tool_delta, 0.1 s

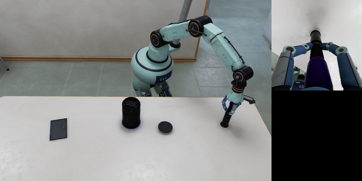R 549 984 942, 0 100 -5, -93 -2 -36, 22, tips 0 -20 146, 15 10 146, -16 10 146. Base. Camera 1109, 1 66 75, 100 -1 0

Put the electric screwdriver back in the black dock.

R500500499500500500504t500533478i463476465m537479467 B500500500
